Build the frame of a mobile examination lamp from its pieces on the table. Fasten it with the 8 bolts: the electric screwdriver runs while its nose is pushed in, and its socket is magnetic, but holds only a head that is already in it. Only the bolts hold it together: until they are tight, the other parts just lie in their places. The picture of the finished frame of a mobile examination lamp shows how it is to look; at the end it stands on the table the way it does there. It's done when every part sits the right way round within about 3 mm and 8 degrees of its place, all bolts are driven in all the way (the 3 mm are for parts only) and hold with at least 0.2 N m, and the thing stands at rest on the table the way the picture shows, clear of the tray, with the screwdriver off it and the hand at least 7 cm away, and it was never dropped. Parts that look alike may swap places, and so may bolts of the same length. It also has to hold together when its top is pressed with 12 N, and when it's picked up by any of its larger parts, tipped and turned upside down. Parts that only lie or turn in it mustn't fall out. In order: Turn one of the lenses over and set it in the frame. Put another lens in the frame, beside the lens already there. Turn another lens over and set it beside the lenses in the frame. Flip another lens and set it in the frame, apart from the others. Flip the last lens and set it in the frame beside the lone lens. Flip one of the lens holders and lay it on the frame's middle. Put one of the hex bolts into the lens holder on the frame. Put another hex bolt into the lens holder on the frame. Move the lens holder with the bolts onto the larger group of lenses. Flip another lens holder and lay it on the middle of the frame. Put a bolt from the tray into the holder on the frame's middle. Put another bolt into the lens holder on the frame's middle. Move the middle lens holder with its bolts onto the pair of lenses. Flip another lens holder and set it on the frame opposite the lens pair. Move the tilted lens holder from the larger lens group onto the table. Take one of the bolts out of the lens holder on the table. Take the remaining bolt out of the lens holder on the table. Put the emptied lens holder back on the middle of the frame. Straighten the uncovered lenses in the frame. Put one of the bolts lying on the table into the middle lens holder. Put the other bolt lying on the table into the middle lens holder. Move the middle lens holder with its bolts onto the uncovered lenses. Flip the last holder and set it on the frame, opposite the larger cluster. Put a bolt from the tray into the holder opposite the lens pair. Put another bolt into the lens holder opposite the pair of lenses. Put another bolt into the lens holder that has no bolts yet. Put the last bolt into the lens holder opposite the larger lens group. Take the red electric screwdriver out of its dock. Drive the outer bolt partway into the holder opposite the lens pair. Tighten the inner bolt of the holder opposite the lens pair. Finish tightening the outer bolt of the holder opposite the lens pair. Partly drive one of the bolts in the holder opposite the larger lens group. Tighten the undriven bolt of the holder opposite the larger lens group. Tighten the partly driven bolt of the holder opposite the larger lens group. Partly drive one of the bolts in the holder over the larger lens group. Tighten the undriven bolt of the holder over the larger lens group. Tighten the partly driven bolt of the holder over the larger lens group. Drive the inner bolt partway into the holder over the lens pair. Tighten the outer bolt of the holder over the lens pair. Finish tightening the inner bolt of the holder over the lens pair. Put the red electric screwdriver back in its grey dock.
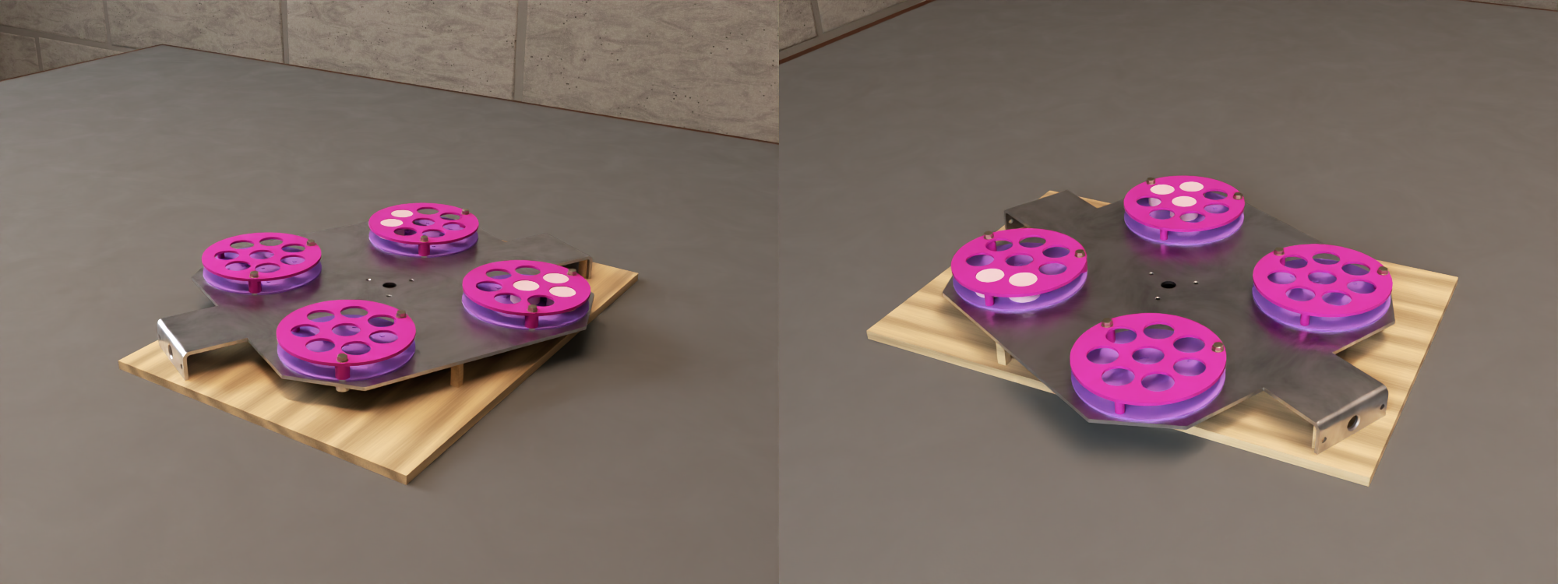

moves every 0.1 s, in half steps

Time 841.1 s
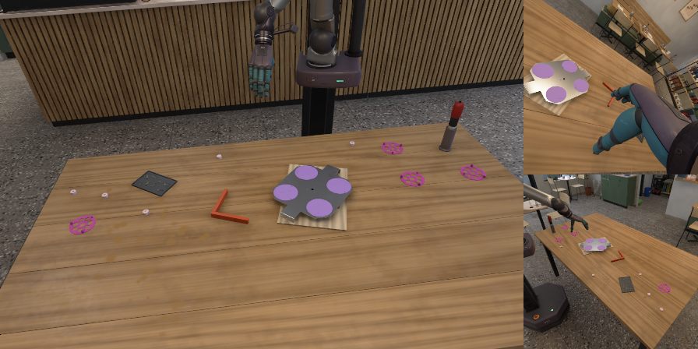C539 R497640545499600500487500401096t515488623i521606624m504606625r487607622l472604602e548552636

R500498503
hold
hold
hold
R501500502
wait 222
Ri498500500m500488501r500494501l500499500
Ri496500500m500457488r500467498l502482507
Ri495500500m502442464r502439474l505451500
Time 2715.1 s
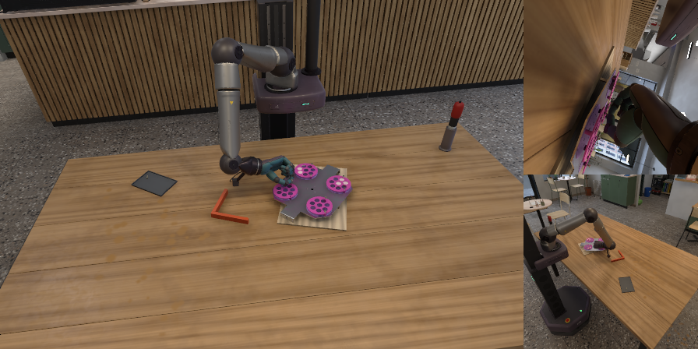C539 R519709496580544460545500589000t517538606i519551608m506543572r490540564l479540558e467606534

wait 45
R500500503
hold
R501502504
hold
hold
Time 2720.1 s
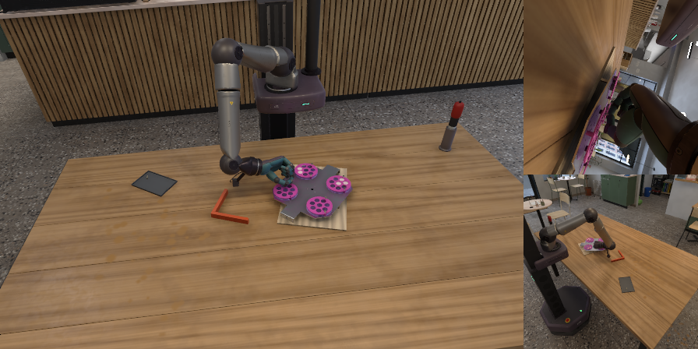C539 R519709497580544460545500589000t517538606i519551608m506543572r490540564l479540558e467606534

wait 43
R500498500
R500496500
hold
R501496502
hold
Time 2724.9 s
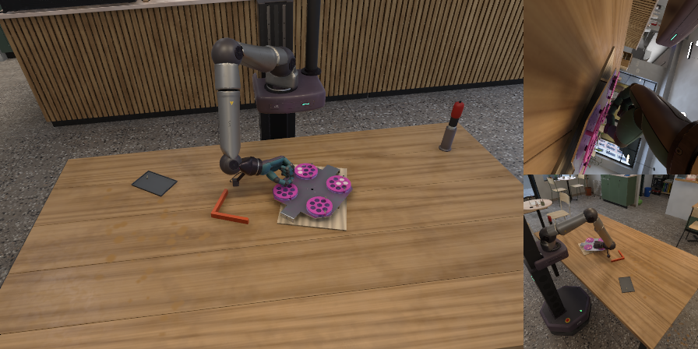C539 R519709497580544460545500589000t517538606i519551608m506543572r490540564l479540558e467606534

R501498502
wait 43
R501500502
R501504502
R501508502
hold
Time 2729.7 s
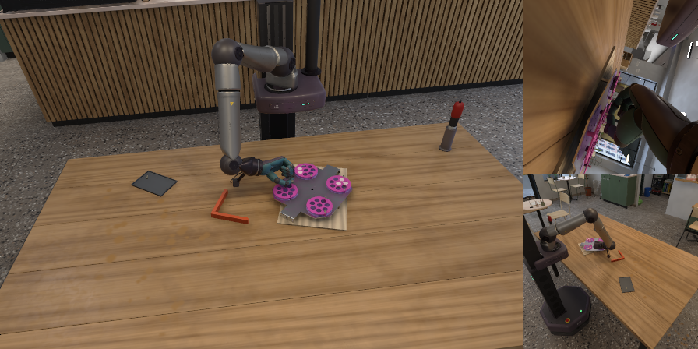C539 R519709496580544460545500589000t517538606i519551608m506543572r490540564l479540558e467606534

hold
hold
hold
hold
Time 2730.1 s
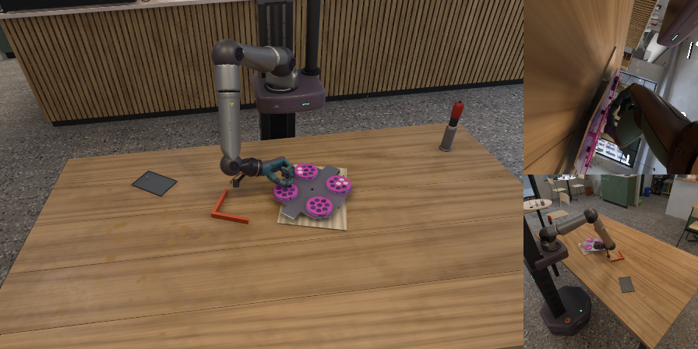C539 R519710496580544460545500589000t517538606i519551608m506543572r490540564l479540558e467607533

hold
hold
hold
hold
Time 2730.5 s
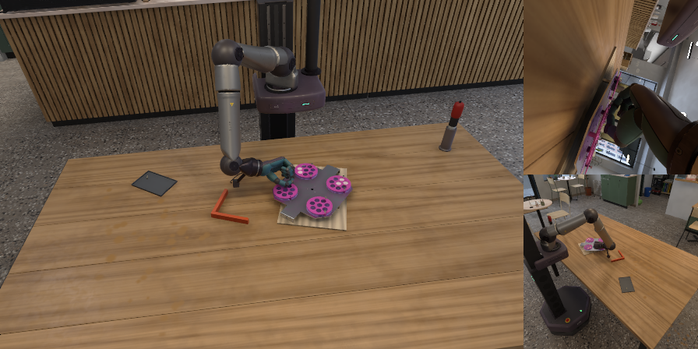C539 R519710496580544460545500589000t517538606i519551608m506543572r490540564l479540558e467607533

hold
hold
hold
hold
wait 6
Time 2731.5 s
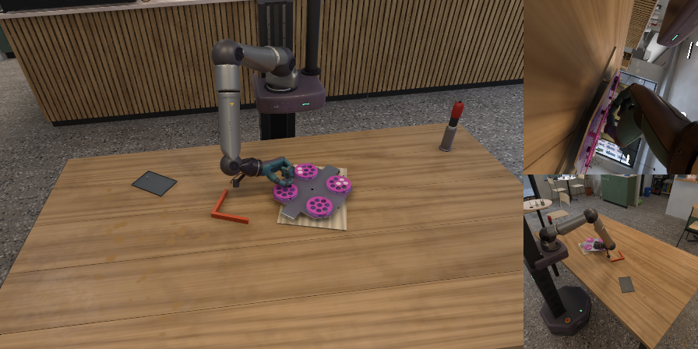C539 R519710496580544460545500589000t517538606i519551608m506543572r490540564l479540558e467607533

hold
hold
hold
hold
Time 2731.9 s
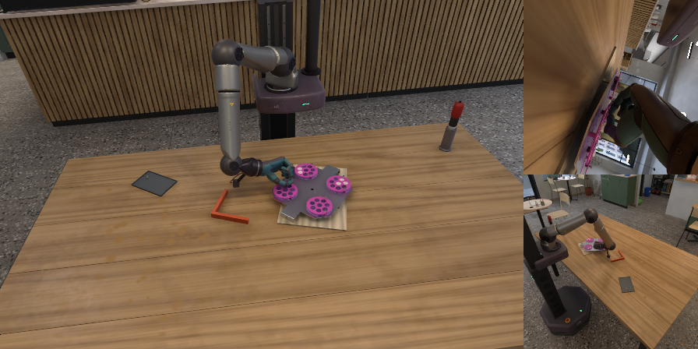C539 R519710496580544460545500589000t517538606i519551608m506543572r490540564l479540558e467607533

hold
hold
hold
hold
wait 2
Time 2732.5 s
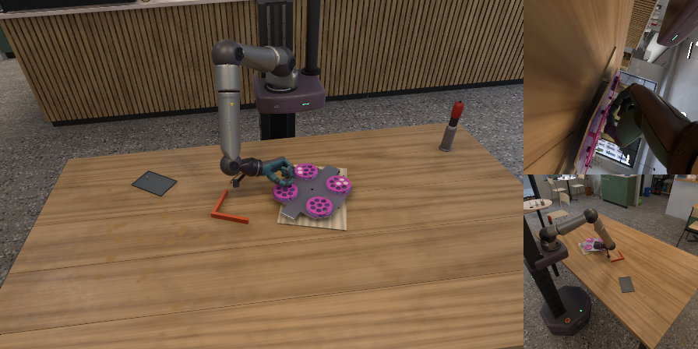C539 R519710496580544460545500589000t517538606i519551608m506543572r490540564l479540558e467607533

hold
hold
hold
hold
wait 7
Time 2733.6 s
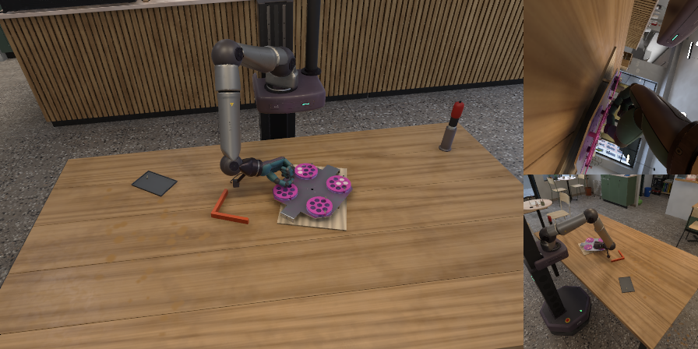C539 R519710496580544460545500589000t517538606i519551608m506543572r490540564l479540558e467607533

hold
hold
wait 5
Rt500499500i500501500
Rt500496501i499506500m500501502r500500501l500500501
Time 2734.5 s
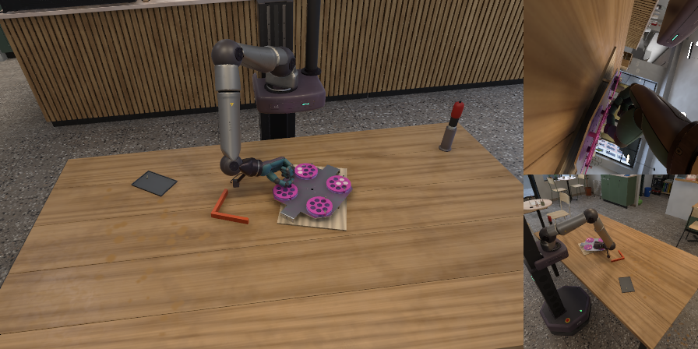C539 R519710496580544460545500589000t517538606i519551608m506543572r490540564l479540558e467607533

Rt500493500i498510500m500500502r500500502l500500502
Ri499509500m500500502
hold
hold
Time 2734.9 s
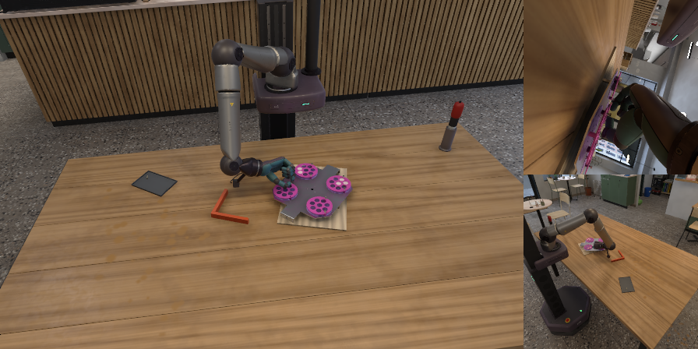C539 R519710496580544460545500589006t517532606i518562607m506543574r490540566l479540560e467607533

hold
hold
hold
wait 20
R500494503
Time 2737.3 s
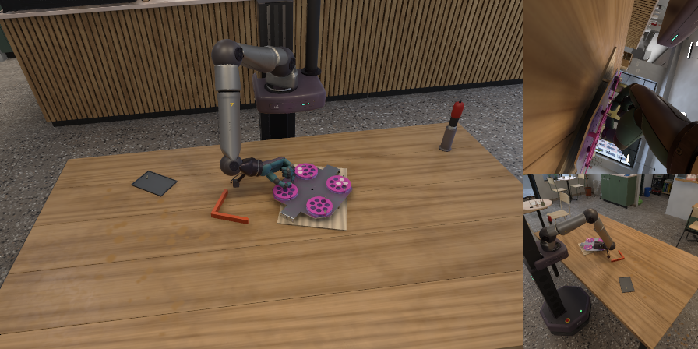C539 R519710496580544460545500589006t517532606i518562608m506543574r490540566l479540560e467607533

R497488502
R493480500
R483474497502502503500
R466472490504504509500
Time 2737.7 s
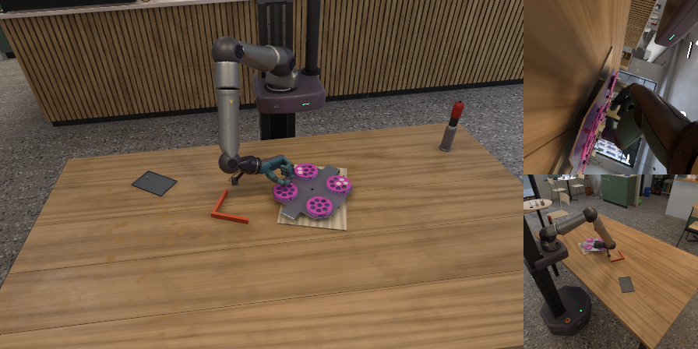C539 R517707496580545460545500589006t517532606i518562608m506543574r490540566l479540560e467605534

R445476483506506515500
R422484475508508521500
R405490468512508526500
R390494464515510531500e504492502
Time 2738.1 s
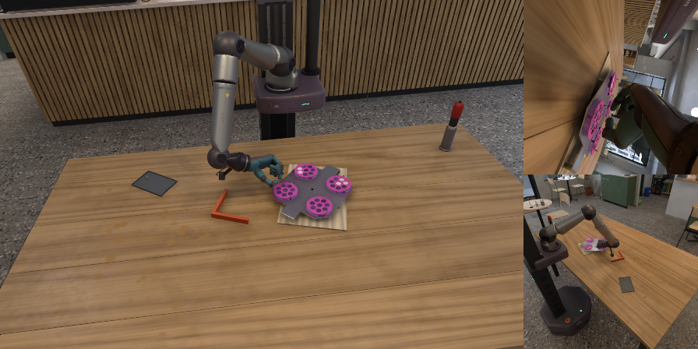C539 R505705492573555459549501587006t517532606i518562608m506543574r490540566l479540560e468601536

R378496465517510534500
R371498468517510537500
R365502474517510537500e519510482
R364504480518508539500e527520473
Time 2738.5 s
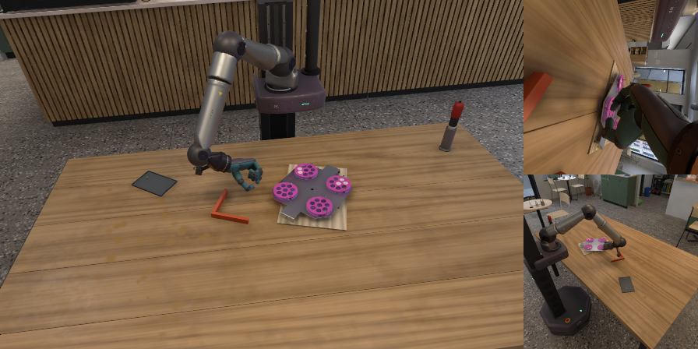C539 R484706487558572462553502585006t517532606i518562608m506543574r490540566l479540560e469601535

R363504485520506538500e529528469
R364502493520504538500
R364500500520504538500e516540471
R364502507520502538500
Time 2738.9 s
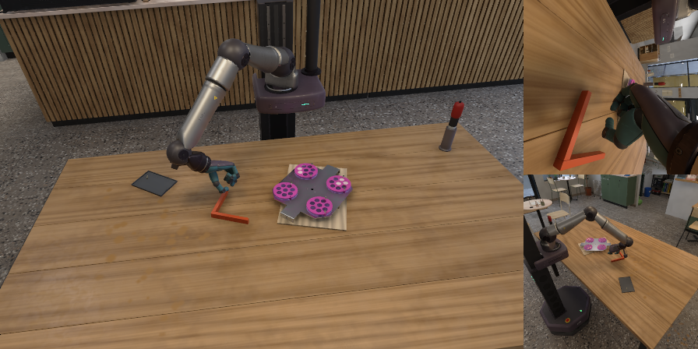C539 R465707486544584468555503584006t517532606i518562608m506543574r490540566l479540560e472606531

R368502512521502536500e506552474
R369504516521500536500e500558476
R369504523521500536500
R371504529521500536500e491566484
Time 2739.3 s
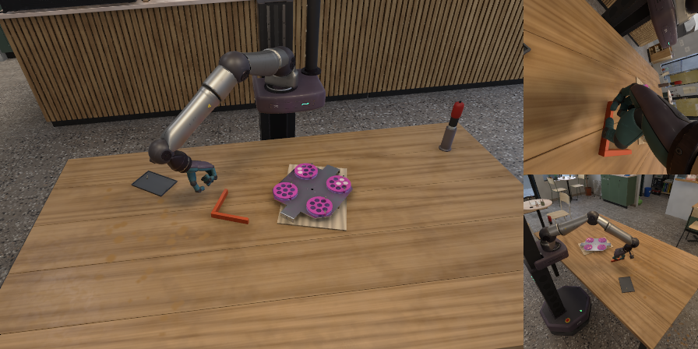C539 R440708489524595480554504584006t517532606i518562608m506543574r490540566l479540560e472614527

R371504537521498536500
R373504543521498536500e487570489
R375504549523496538500
R377506555523496535500e480568497
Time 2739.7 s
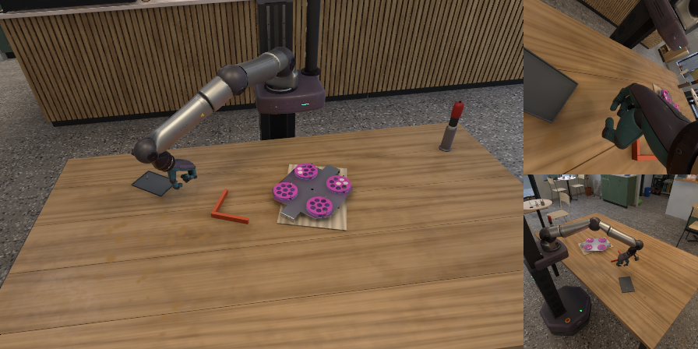C539 R419709496505600492553504585006t517532606i518562608m506543574r490540566l479540560e470624526

R379506561523494535500e477568502
R382506566523494535500
R387506569523492535500e477562509
R391504571522492534500
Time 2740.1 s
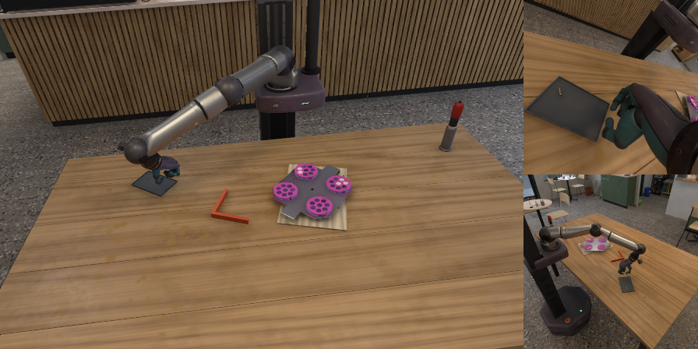C539 R402710506490599503550502587006t517532606i518562608m506543574r490540566l479540560e465634526

R400502570521494532500
R413502563517494527500e483546510
R430502553514494522500
R449504539510496517500
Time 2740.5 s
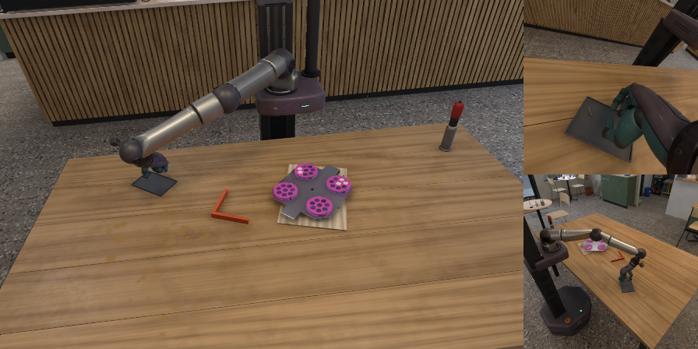C539 R387711516475596513546500589006t517532606i518562608m506543574r490540566l479540560e462642528

R470500527
R485498516505498506500
hold
hold
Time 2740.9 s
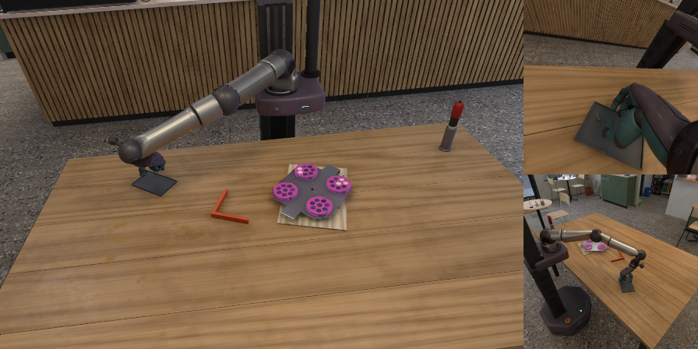C539 R383711519470594516545500589006t517532606i518562608m506543574r490540566l479540560e461644529

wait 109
R501500502
R498504504
R492510506
R485520511e479530515
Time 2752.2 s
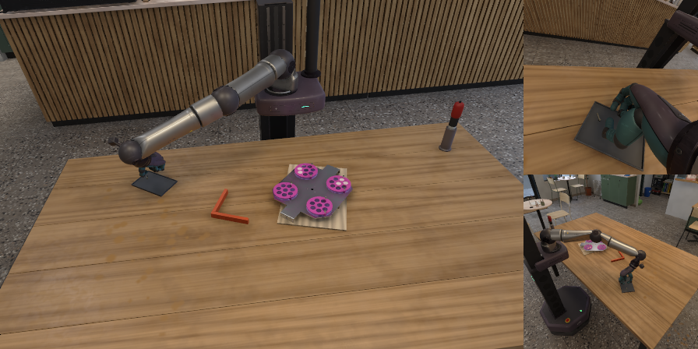C539 R382712520470594516545499589006t517532606i518562608m506543574r490540566l479540560e461644529

R478532514
R478540514
R479542512
R489536508
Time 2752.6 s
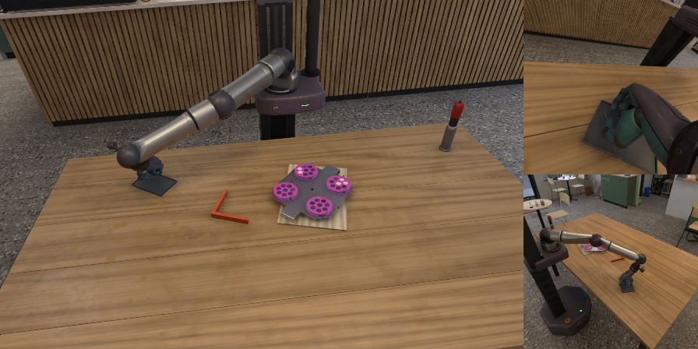C539 R379717521470594516545499589006t517532606i518562608m506543574r490540566l479540560e456651534

R494528505
R500518503
R501510502
hold
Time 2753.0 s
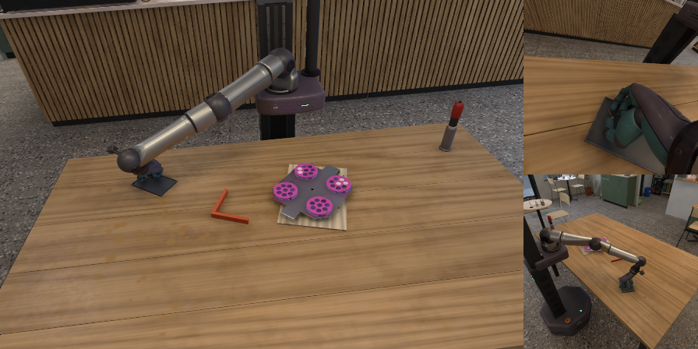C539 R378721522470594516545499589006t517532606i518562608m506543574r490540566l479540560e453654536

hold
hold
hold
hold
Ri499501501
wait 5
Ri499502500
Rt500505500i500496500
hold
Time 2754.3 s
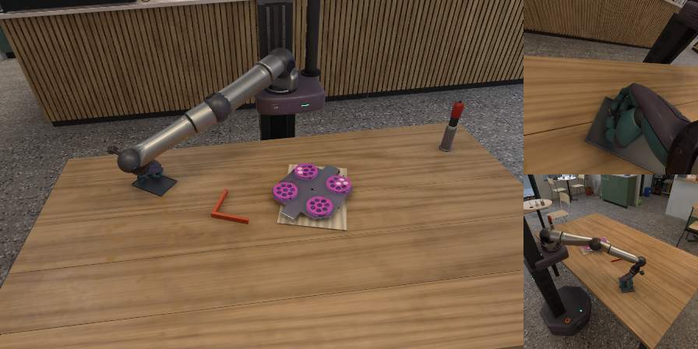C539 R378721522470594516545499589005t517532606i518562608m506543574r490540566l479540560e453654537

Ri500495500
Ri501495500
Ri501495500
Rt500501500i501495500
